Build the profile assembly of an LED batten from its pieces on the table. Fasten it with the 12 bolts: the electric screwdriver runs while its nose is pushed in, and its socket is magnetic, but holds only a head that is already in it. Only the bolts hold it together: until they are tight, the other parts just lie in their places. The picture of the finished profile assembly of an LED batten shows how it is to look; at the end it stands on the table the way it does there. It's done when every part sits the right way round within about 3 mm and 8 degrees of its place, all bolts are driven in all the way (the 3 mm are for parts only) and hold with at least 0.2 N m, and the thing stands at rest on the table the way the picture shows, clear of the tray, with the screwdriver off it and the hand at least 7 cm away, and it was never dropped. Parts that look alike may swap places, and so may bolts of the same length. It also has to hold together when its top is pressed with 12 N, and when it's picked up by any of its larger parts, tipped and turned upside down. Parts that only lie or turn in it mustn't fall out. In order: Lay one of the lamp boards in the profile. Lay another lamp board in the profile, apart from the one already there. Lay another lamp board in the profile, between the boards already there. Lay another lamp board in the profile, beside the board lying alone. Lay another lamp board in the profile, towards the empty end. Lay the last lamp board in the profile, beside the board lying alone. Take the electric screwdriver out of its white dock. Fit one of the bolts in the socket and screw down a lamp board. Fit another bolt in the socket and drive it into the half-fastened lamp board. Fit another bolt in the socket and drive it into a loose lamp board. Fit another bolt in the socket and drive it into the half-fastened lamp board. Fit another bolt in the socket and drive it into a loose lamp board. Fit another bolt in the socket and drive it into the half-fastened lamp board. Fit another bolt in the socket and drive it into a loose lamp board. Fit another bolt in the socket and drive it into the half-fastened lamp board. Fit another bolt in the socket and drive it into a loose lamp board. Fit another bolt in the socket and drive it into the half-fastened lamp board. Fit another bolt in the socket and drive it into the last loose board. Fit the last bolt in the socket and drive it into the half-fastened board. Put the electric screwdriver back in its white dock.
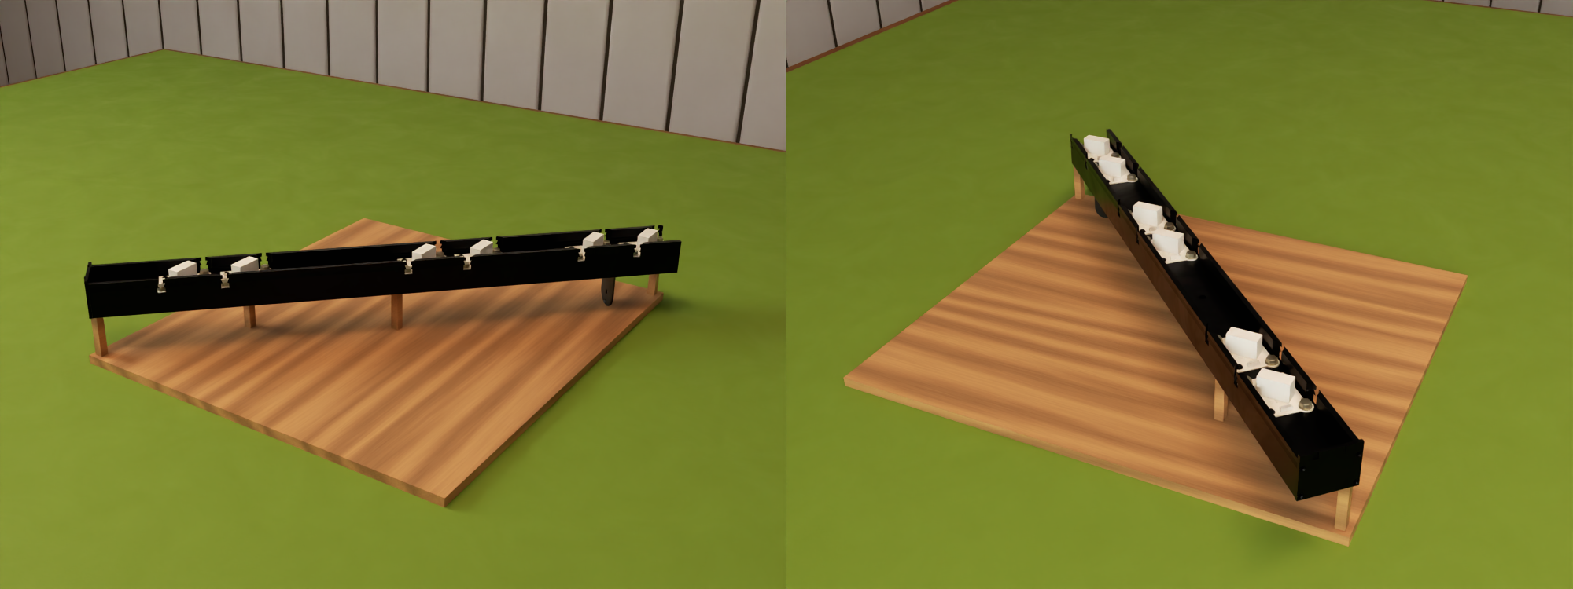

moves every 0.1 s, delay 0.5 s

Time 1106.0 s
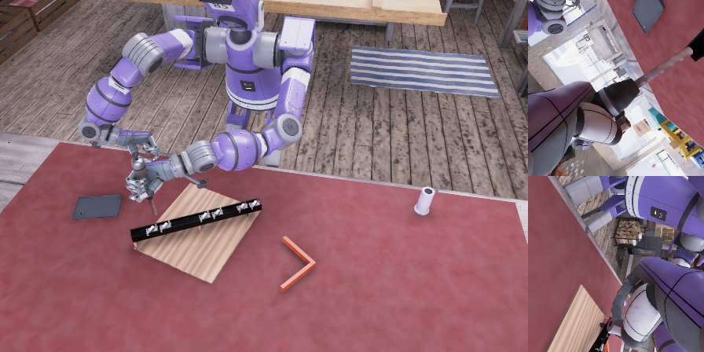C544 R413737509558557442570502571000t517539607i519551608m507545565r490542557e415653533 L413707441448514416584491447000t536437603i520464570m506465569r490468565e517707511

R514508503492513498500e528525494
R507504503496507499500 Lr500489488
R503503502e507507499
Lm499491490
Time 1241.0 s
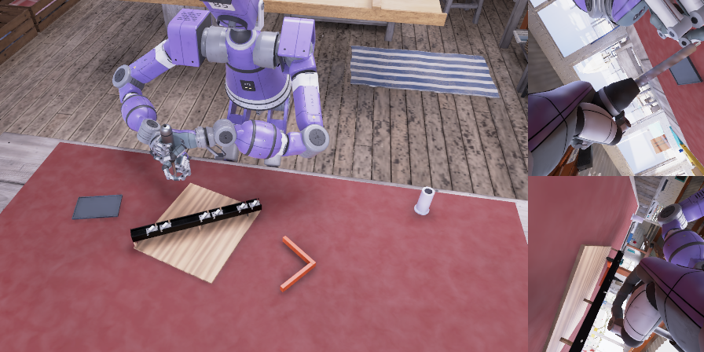C544 R430749500505525403600500506000t517540606i519550607m507545564r490542558e372722610 L421711485436513424577505436000t536437603i520464570m506465569r491468563e540723518

R495500508 L483501452498488496500r499489490
R498500504m500500502 L483500453498488497500
L485500457498489497500
R500500500 L489503465498492497500m499492489r498488491
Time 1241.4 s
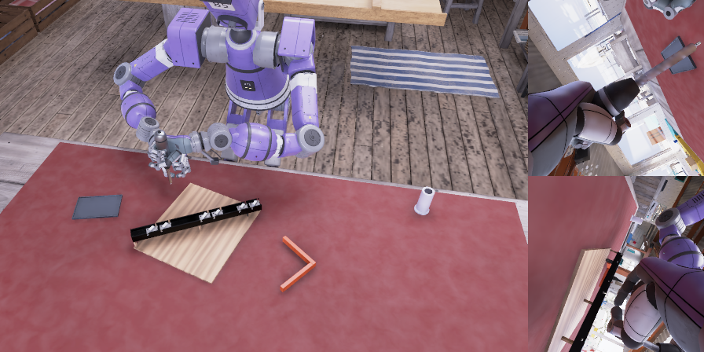C544 R428748504505525403600500506000t517537606i519557607m507543570r490541563e372721613 L418711476442512420581503442000t536437603i520464570m506465569r491468563e536722518

L492506473499495498500
L493509478500497499500
L493510483
L495508489
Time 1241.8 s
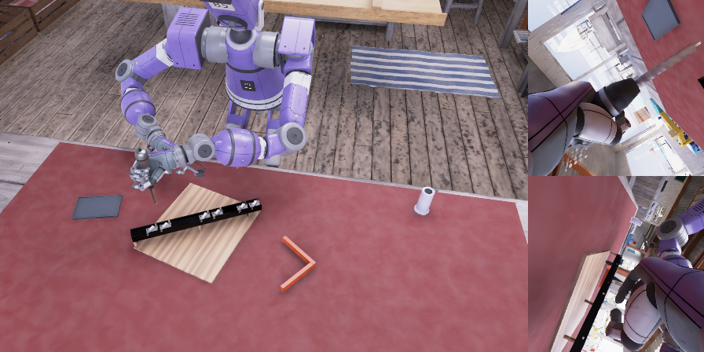C544 R426748507505525403600500506002t517534606i518560607m506543574r490540566e373721618 L411712454457511410590498457000t536437603i520464570m506465569r491468563e521718516

L498504493
L499501496
L500500499
Lm500492488
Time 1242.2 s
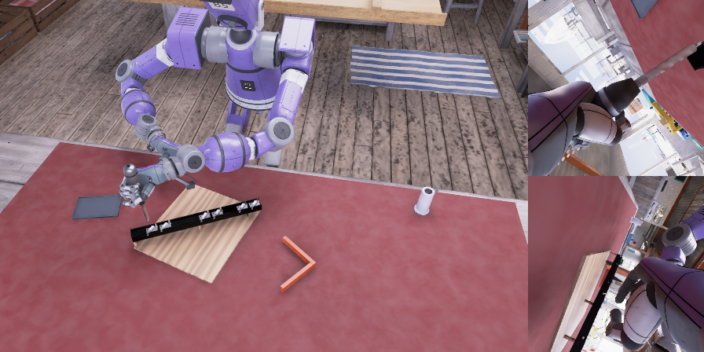C544 R426748506505525403600500505003t517534606i518560607m507543574r490540566e373721618 L407715442464510407593495463000t535437603i520464570m505465569r491468563e511713515

L501499500501499500500r499489490
hold
Lm501492489
hold
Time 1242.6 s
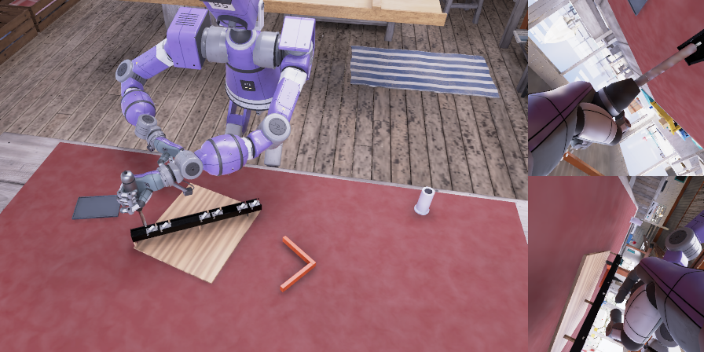C544 R426748506505525403600500505003t517534606i518560607m507543574r490540566e373721618 L406717440464510407593495463000t535437603i520464570m505465569r491468563e509709514

Le498505503
Le495510507
Le493512509
L499499501e491512510
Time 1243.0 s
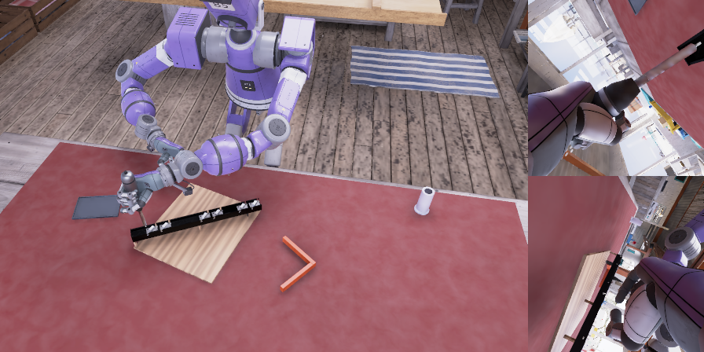C544 R426748506505525403600500506003t517534606i518560607m507543574r490540566e373721618 L407717439465510407593495464000t536437603i520464570m505465569r491468563e508710514

Le490512511
Lm500492489r500488491e488512512
Le486511514
Le485510515
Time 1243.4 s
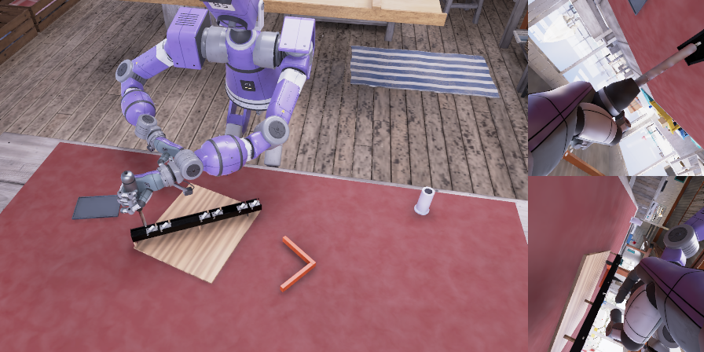C544 R426748506505525403600500506003t517534606i518560607m507543574r490540566e373721618 L406717440465510407593495464000t536437603i520464570m506465569r491468563e507712516

Le488507511
hold
hold
Lr499488491
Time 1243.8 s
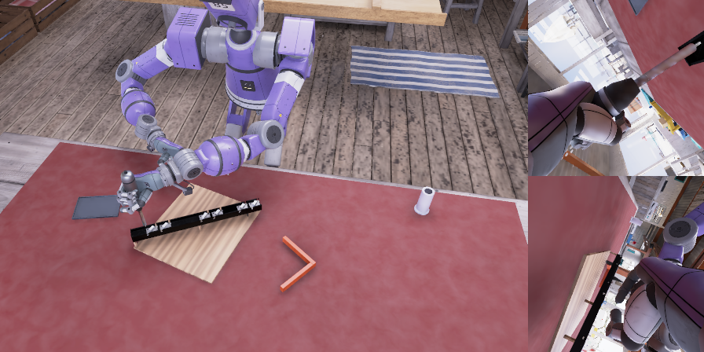C544 R426748506505525403600500505003t517534606i518560607m507543574r490540566e373721618 L406717440464510407593495464000t536437603i520464570m506465569r491468563e503717520

Lm499492489
hold
Lr498489490
hold
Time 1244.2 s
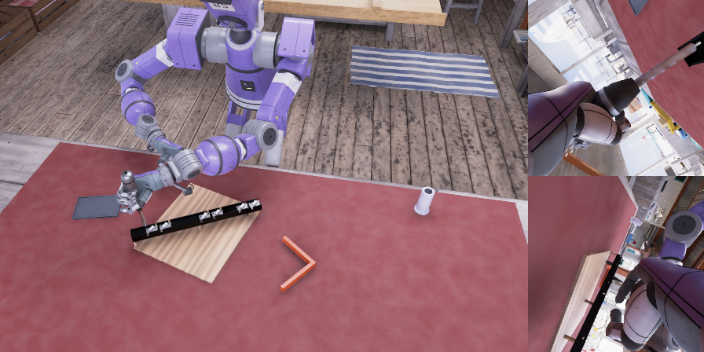C544 R426748506505525403600500506003t517534606i518560607m507543574r490540566e373721618 L406717440464510407593495464000t536437603i520464570m506465569r491468563e499721525

hold
hold
hold
hold
Lm500492488
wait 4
Lm501492489
hold
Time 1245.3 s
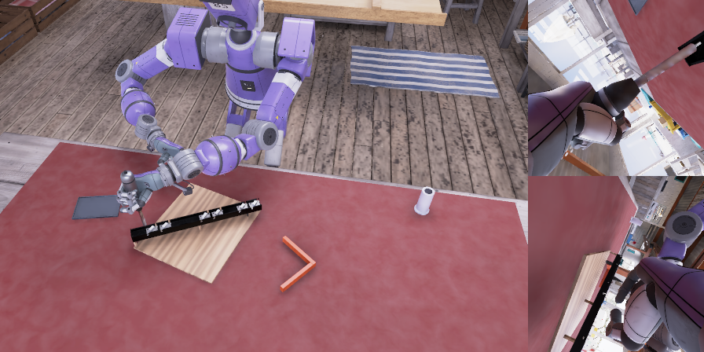C544 R426748506505525403600500506003t517534606i518560607m507543574r490540566e373721618 L406717440465510407593495464000t536437603i520464570m505465569r491468563e499720525

Li502492487r500488491
L501499499499500499500
L501499498498500499500
L501500497498500499500e506495495
L501500497498500499500
L501499498498501499500
L501500499498501499500m499492488e506497495
L500502501498500499500r498488491
L500504502499500499500e504499498
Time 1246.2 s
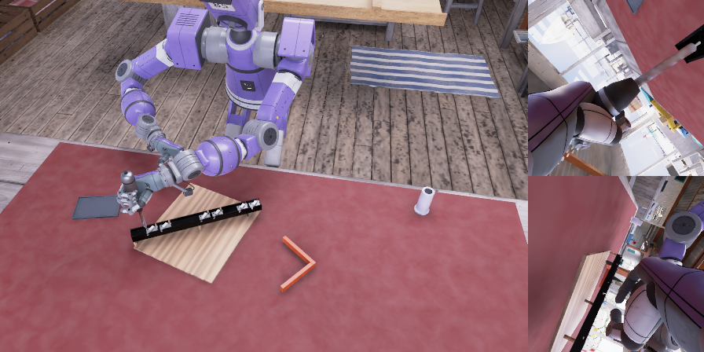C544 R426748506505525403600500506003t517534606i518560607m507543574r490540566e373721618 L407717439465508407593493464000t536437603i520464570m506465569r491468563e499720524

L500504502
L501503500
L500504500e503497497
L499503500r499489490
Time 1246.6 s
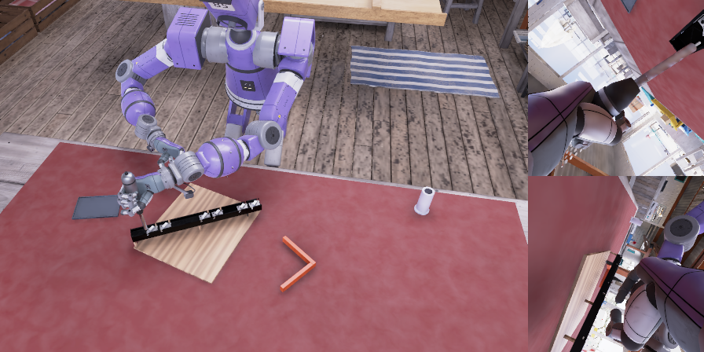C544 R426749506505525403600500506003t517534606i518560607m507543574r490540566e373721618 L407717438464504407593491464000t536437603i520464570m505465569r491468563e502719522

L500502500i501492486e503496496
L500502499
L501502498502500500500m500492489
L501502497503500500500e503494495
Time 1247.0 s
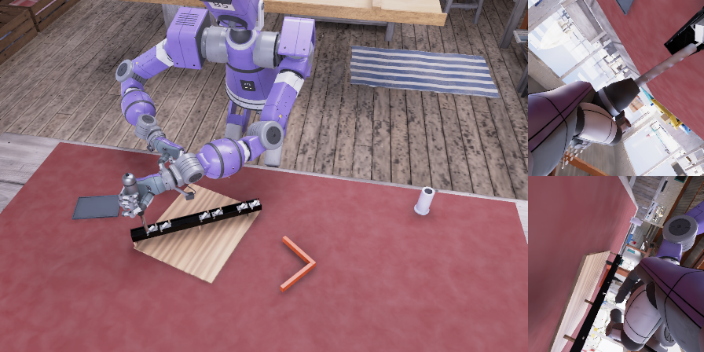C544 R426748506505525403600500506003t517534606i518560607m507543574r490540566e373721618 L407720439464504407593490464000t536437603i520464570m505465569r491468564e503719522

L501502496504500501500
L501501496504500501500
L502500496504500501500e503489493
L502501496504500501500
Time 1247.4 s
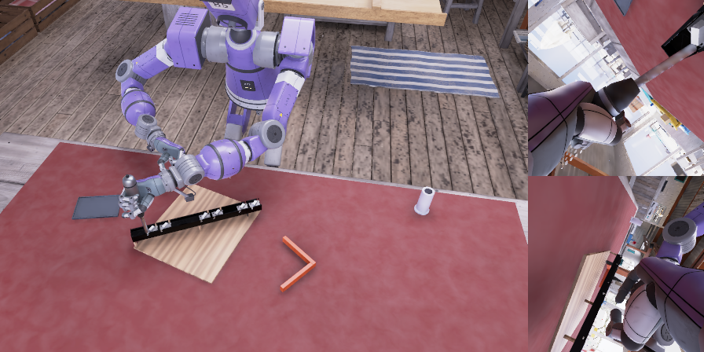C544 R426748506505525403600500505003t517534606i518560607m507543574r490540566e373721618 L407721438464504407593490464000t536437603i520464570m505465569r491468563e504717520

L502501496504500501500
L501503498e502492496
L500502500m501492489
L500503500
